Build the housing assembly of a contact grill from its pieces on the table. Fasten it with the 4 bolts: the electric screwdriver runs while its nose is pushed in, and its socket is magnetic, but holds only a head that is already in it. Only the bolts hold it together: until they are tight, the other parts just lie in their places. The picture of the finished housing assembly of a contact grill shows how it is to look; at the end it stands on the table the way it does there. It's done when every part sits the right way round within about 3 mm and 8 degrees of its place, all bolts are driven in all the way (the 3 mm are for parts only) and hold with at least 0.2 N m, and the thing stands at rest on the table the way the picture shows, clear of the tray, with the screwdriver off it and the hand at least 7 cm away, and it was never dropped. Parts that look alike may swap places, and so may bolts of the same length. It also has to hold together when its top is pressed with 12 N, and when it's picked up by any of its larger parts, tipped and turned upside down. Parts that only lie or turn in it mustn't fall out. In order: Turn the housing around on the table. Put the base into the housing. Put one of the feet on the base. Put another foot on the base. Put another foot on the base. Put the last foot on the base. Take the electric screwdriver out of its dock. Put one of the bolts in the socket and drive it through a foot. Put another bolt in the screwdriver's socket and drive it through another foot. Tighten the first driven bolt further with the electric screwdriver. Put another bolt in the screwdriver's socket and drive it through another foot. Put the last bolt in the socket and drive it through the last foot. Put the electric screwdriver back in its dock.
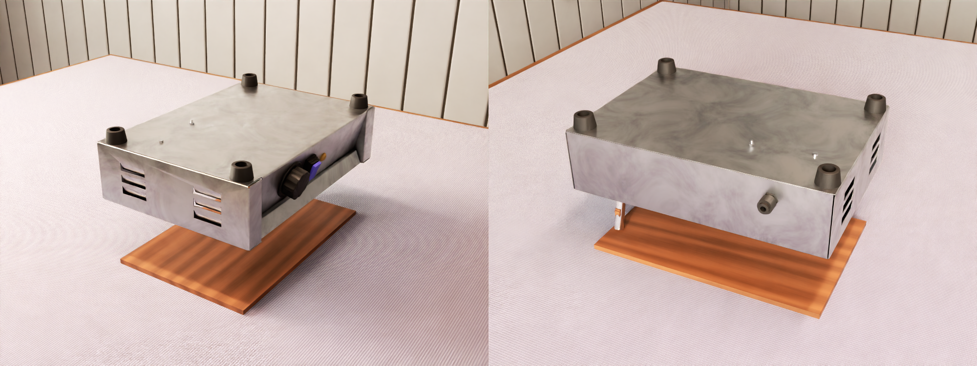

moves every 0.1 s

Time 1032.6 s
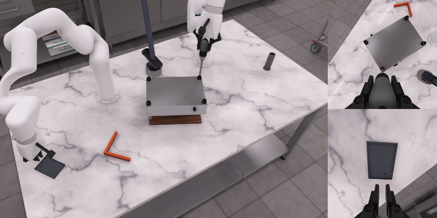C549 R362743393488599504462499408013e377637486 L545675498483594471412499548036e560631622

R506494502498516495500
R506495502498516495500
R506496502497514496500
R504498503498513496500
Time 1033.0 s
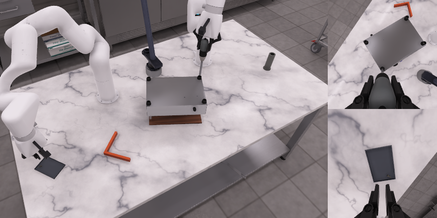C549 R364741394496600502442499419013e378636488 L545675498483594471412499548036e560631622

R505498501498511497500
R502498501498507498500
R502499500499504499500
hold
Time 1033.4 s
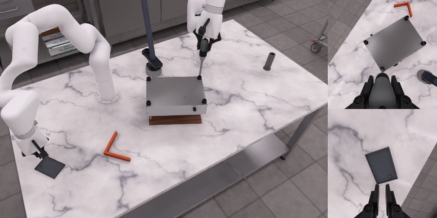C549 R366740394499600500432500426013e379635490 L545675498483594471412499548036e560631622

hold
hold
hold
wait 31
R500497500500499500500
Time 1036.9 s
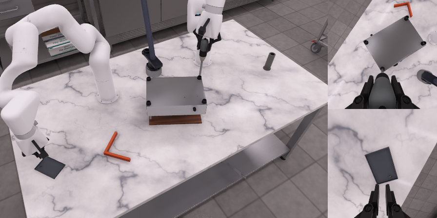C549 R366740394499600500432500426013e379635490 L545675498483594471412499548036e560631622

R500493500500497501500
R499485499501493502500
R499478499503490502500e510494501
R498473498503487503500
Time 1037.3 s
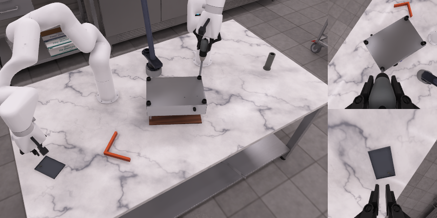C549 R365735394497600502439500421013e381634490 L545675498483594471412499548036e560631622

R498472497503484505500
R495478499503484505500
R493485498503484505500
R492497499503484505500
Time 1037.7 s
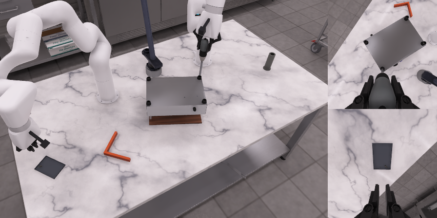C549 R363725393489599504460499408013e384632491 L545675498483594471412499548036e560631622

R493507497502483505500
R492516498502483505500
R492522497502484506500
R494526496501484506500
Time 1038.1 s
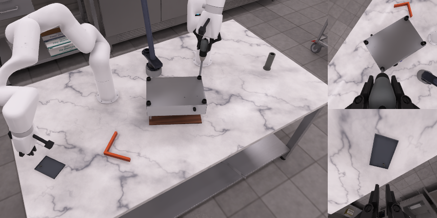C549 R360732391479598503487500401013e381634489 L545675498483594471412499548036e560631623

R493528496500483506500
R493530498500483506500
R496529498499483506500
R496527499499484506500e496505495
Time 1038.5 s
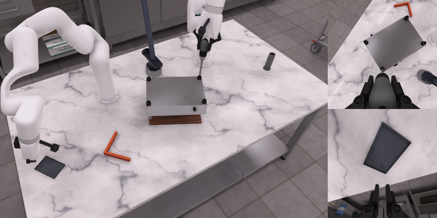C549 R357744390471596497513500401013e376638487 L545675498483594471412499548036e560631623

R496523500499486505500
R499516499499489504500
R499512500499493503500
R500506499499496501500
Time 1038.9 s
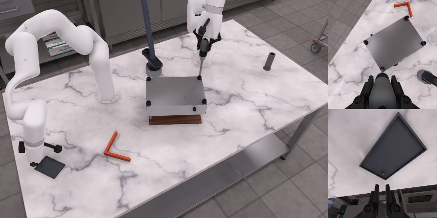C549 R357751390467594491527501404013e375639485 L545675498483594471412499548036e560631623

hold
hold
hold
hold
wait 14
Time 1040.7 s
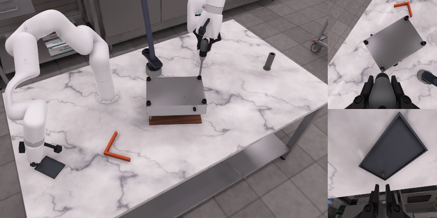C549 R356751390467594491527500404013e374639485 L545675498483594471412499548036e560631622

R500502500500498500500
R500504499500495500500
R500506499
R499505499
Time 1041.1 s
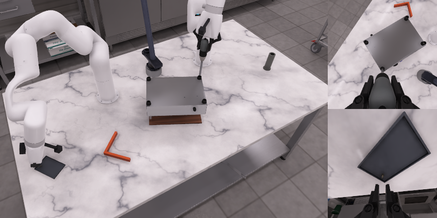C549 R356753390468594490531500405013e373640485 L545675498483594471412499548036e560631622

R500505500
R499505500
R500505500
R499504500
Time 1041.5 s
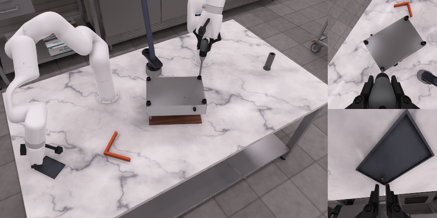C549 R356755389467594490531500405013e372641484 L545675498483594471412499548036e560631623

R499505500
R500506500
R500505499
R500505499
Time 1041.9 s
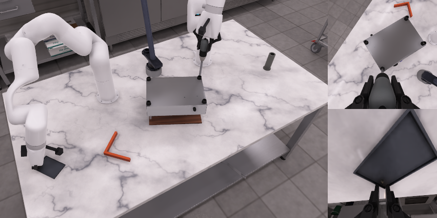C549 R356757389467594489531500405013e371643483 L545675498483594471412499548036e560631623

hold
R500502501
R500500500
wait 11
R500499501500501500500
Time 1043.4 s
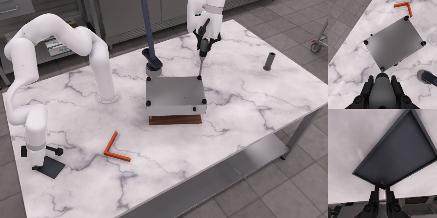C549 R356757389467594490531500405013e371643483 L545675498483594471412499548036e560631622

R500497501500503500500
R501495501500506498500
R501492500500509497500
R501489500501512496500
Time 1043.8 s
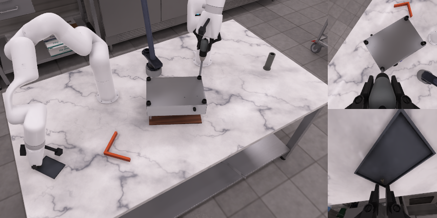C549 R356755390469595492523500403013e372642483 L545675498483594471412499548036e560631622

R504488501501514495500
R503487502501516495500
R503487502500517495500
R504487502500516495500
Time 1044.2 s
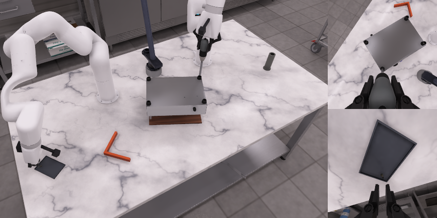C549 R357750390475597499500499400013e373641484 L545675498483594471412499548036e560631622

R505490503500516494500
R507491502500516494500
R506491502499515495500
R507491502499515495500
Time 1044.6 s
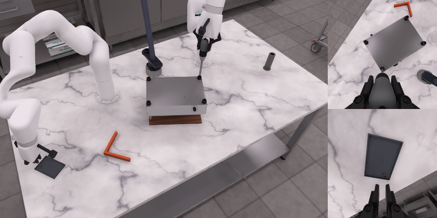C549 R360746391483599503477499403013e373640485 L545675498483594471412499548036e560631622

R506492504499516495500
R507492503498516495500e506494504
R508493502498515495500
R507495503498516495500
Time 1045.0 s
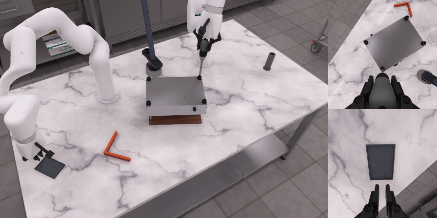C549 R363742393491600504455500411013e375638487 L545675498483594471412499548036e560631622

R505495503497516496500
R506495501497514496500
R505497501498512496500
R503499501498509497500
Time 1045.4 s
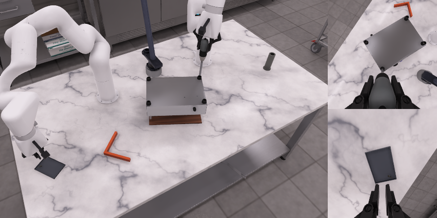C549 R365740394498600501437500422013e377637489 L545675498483594471412499548036e560631622

R503499501498506498500
R501500501499503499500
hold
hold
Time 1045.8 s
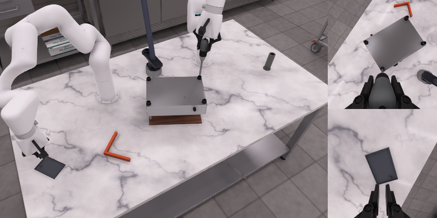C549 R366740394500600500432500426013e377636490 L545675498483594471412499548036e560631622

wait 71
R500499500
R499498498500499500500
R497496496500497500500
R494493491500493500500
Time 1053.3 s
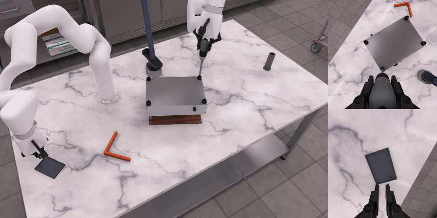C549 R365740393500600500434500425013e377636490 L545675498483594471412499548036e560631622

R490490485500489500500
R486491480500487500500
R483494477501485500503
R483496477500484500503
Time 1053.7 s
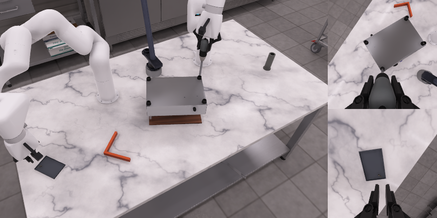C549 R361736386500600500447500415013e371642486 L545675498483594471412499548036e560631623

R485499480500484500503
R487505488500485501496
R493510496500485501500
R498513507500485500500
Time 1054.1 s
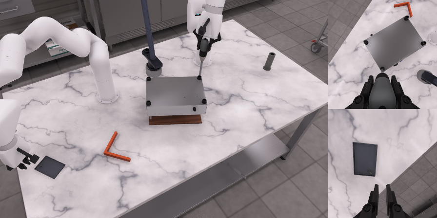C549 R355738379499600500471500404012e367648481 L545675498483594471412499548036e560631623

R502516516500484500500e498498511
R506519519499484500500
R506520520500485500500
R505520517500487500500
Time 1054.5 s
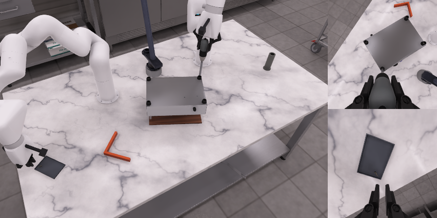C549 R356745387500600500494500400012e365647486 L545675498483594471412499548036e560631622

R505518512500488500500
R503513507500491500500
R501509504500495500500
R500504501
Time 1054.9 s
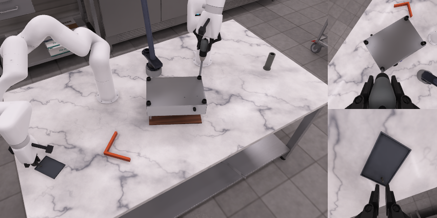C549 R357751390499600500508500400012e364649488 L545675498483594471412499548036e560631622

hold
hold
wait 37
R501500500
R503502500
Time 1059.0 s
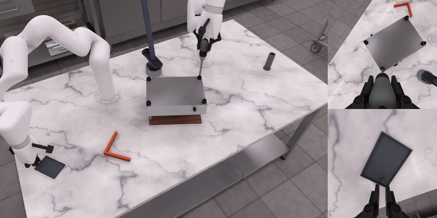C549 R358752390500600500508500400012e363649488 L545675498483594471412499548036e560631622

R505504500
R508506500
R510508501
R510509501
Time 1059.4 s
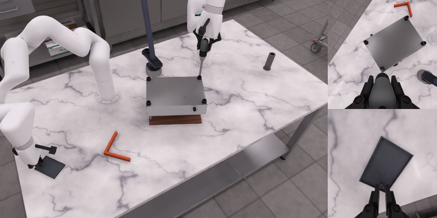C549 R360754390500600500508500400012e363649487 L545675498483594471412499548036e560631622

R508509501
R505506501
hold
R500501500
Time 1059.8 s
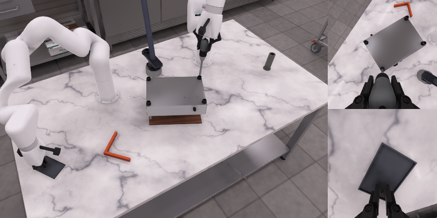C549 R363757391500600500508500400012e363650486 L545675498483594471412499548036e560631622

hold
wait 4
R499501500
R499502500
R499503500
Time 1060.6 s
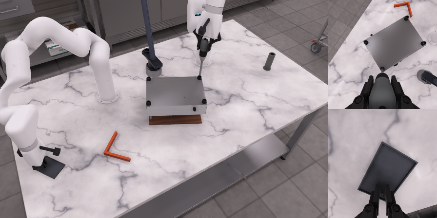C549 R363758391500600500508500400012e363650486 L545675498483594471412499548036e560631622

R500502499
R500502500
R500502500
R500503500
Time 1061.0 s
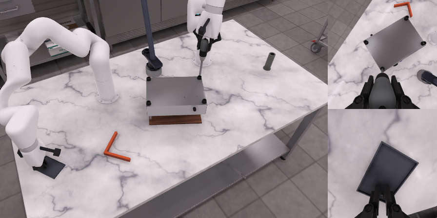C549 R363759391500600500508500400012e363651486 L545675498483594471412499548036e560631622

hold
R499501500
R499501500
hold
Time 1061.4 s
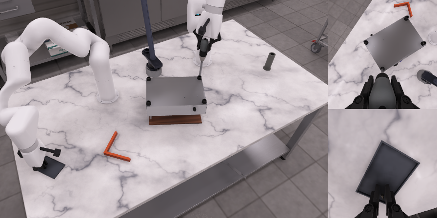C549 R363759391500600500508500400012e362651486 L545675498483594471412499548036e560631622

R500502500
R500502500
R500500500
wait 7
R500500501
R500499501
R500499501500500500494
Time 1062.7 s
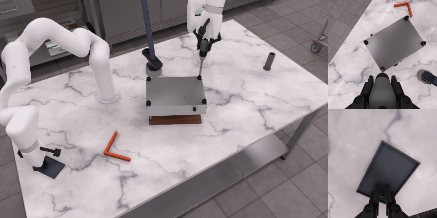C549 R363759391500600500508500400012e362651486 L545675498483594471412499548036e560631622

R500499500500500500495
hold
hold
hold
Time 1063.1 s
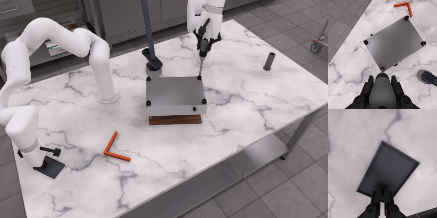C549 R363759391500600500508500400007e363651486 L545675498483594471412499548036e560631622

hold
R500500500500500500497
hold
hold
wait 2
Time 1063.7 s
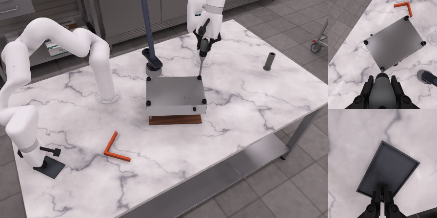C549 R363759391500600500508500400006e363651486 L545675498483594471412499548036e560631622

hold
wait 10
R501500500
R502500500
R504499500
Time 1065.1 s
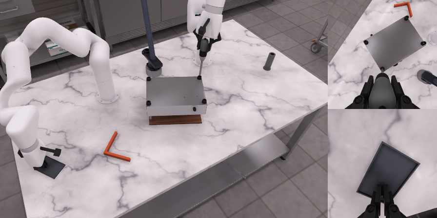C549 R363759391500600500508500400006e363651486 L545675498483594471412499548036e560631622

R506499499
R507499499
R508500500
R508500500
